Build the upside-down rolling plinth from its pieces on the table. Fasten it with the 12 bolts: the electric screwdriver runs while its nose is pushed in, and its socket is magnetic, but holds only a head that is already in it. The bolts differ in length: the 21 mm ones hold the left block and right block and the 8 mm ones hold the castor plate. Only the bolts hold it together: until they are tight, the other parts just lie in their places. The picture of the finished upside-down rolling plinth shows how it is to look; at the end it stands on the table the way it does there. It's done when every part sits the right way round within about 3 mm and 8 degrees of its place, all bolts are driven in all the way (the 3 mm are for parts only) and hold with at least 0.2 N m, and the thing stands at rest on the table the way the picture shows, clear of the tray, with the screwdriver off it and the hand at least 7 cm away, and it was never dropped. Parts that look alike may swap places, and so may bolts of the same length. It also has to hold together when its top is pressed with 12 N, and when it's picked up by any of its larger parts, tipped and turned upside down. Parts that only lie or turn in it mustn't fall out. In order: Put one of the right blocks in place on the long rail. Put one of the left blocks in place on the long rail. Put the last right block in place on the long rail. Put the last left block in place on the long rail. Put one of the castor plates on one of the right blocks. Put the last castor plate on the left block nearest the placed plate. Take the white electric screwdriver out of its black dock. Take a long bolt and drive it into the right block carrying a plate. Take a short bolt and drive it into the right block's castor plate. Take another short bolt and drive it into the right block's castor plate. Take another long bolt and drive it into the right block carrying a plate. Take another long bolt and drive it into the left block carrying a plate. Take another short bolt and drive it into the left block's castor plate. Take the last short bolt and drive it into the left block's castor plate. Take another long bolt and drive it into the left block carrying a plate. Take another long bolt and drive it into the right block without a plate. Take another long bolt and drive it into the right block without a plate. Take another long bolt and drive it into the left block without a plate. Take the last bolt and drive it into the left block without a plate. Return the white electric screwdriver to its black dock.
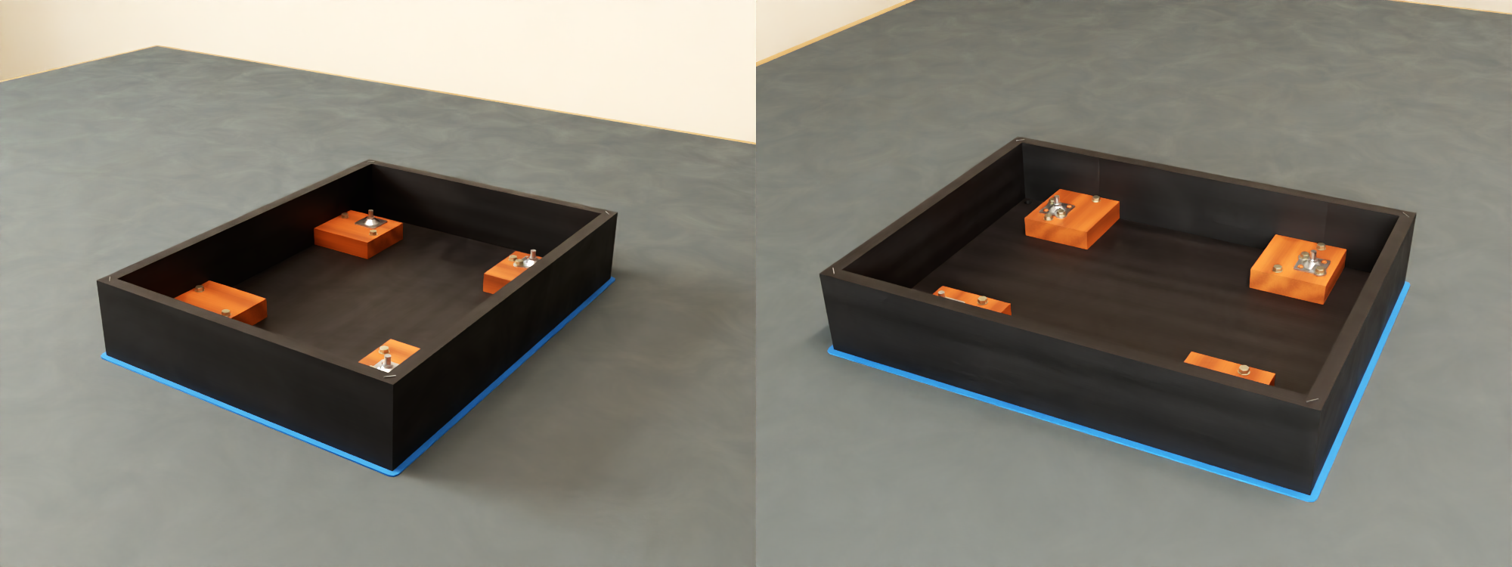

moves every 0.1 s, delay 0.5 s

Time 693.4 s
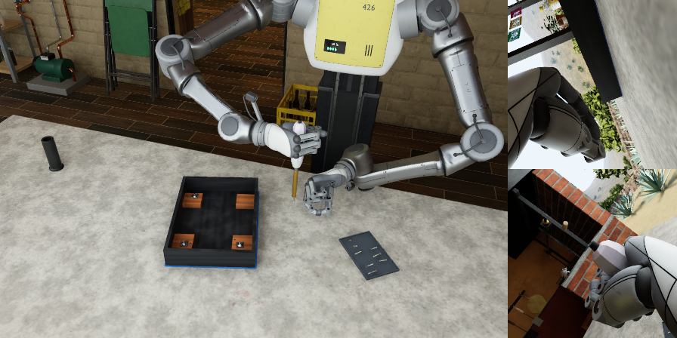C536 R538634474599496516516496401000t523566614i522544569m506544569r490540564e439620564 L545695467487525404599509488000t519453621i520446623m507451568r489453561e658659502

R452509518500509500500 Lt502484493i503515491m500500501r500500501
R452508518499509500500 Lt502485493i503514491m500500501
R451508517499509500500 Lt501486494i502513492m500500501
R451509517500510500500 Lt501487494m500500502r500501501
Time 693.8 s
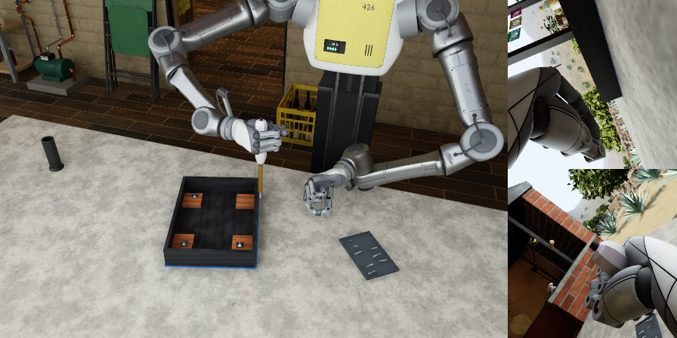C536 R520637480600496503503496400000t523566614i522544569m506544569r490540564e433620579 L545695467486525404599509488000t519453622i520446623m507452569r489454562e658659502

R455511517500509500500m500505496 Lt501487494
R466516513500507500500 Lt501489495i501510494
R480522508500504501500 Lt501489495r500500501
R492523503i500506493 Lt501490495m500500501
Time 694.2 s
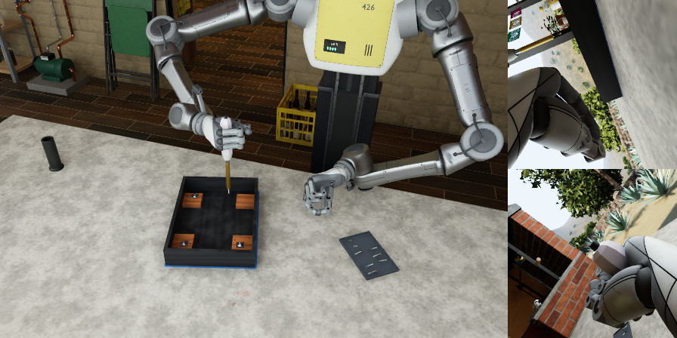C536 R495642488599496488488496401000t523566614i522544569m506544569r489540564e429616599 L545695467486525404599509488000t519453622i520446623m507452570r489454563e658659502

R499520501 Lt501491496i500509495r500500501
R503511500500500500500 Lt501490496
R503502501 Lt501489495i500510494
Rm501505495 Lt501492496i499508495
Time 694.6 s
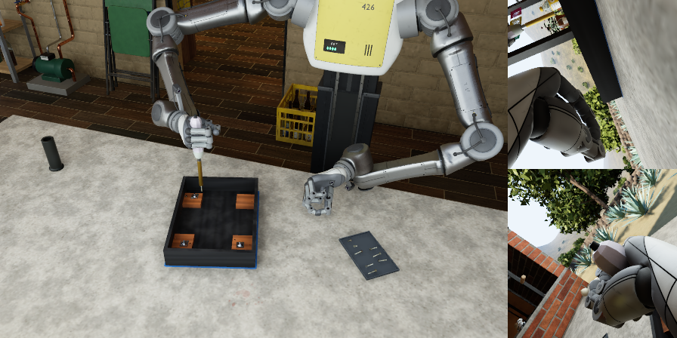C536 R478648493597496476476496403000t523566614i522544569m506544569r489540564e429615606 L545695467486525404599509488000t519453622i522446623m507452572r489455564e658659502

R501498501 Lt501492497m500500501r500500501
Lt501491496
Lt501488495i501511493
Lt501488495
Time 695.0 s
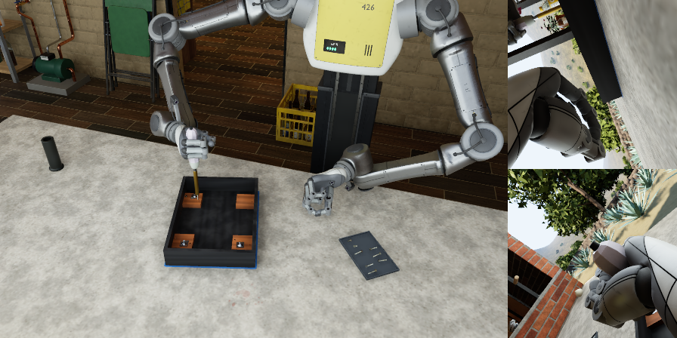C536 R477655493597496475475496403000t523566614i522544569m506544569r489540564e430619605 L545695467487525404599509488000t519453622i523446624m507452573r489455565e658659502

Lt501488495i502512493m500500499r500500499
Rm500505496 Lt501488495
Lt501489495i502511493
Lt501490495i502510494
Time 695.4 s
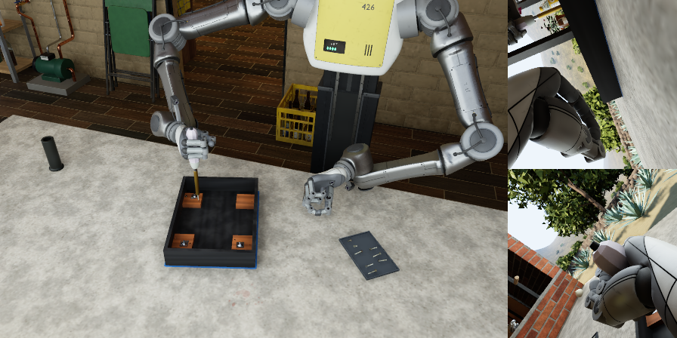C536 R477655494597496475475496403000t523566614i522544569m506544569r489540564e429619605 L545695467487525404599509488000t519453622i520445624m507452574r489455566e658659502

Lt501490495
Lt501487495i500512493
Rm499505495 Lt502484493i503515491
Lt501486494i502514492m500500499
Ri501506493 Lt501494497i501506496m499500500
Lt500495498i501505497m500500501r500500501
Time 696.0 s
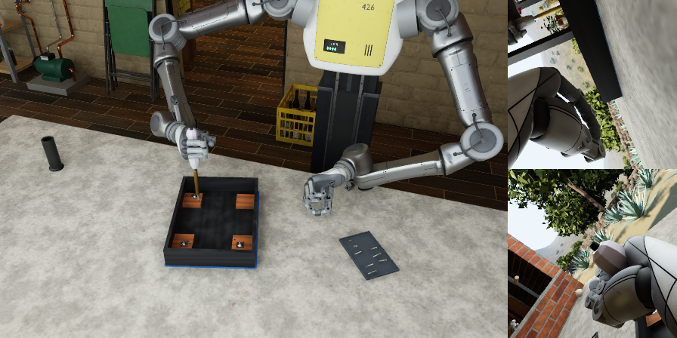C536 R477655494597496475475496403000t523566614i522544569m506544569r489540564e429619605 L545695467487525404599509488000t519453622i521445623m507452573r489455565e658659502

Lt501493497i501507496m500500502
Lt501485493i502515491m500500501
Lt502485493m500500499r500500499
Lt501488494i502513492
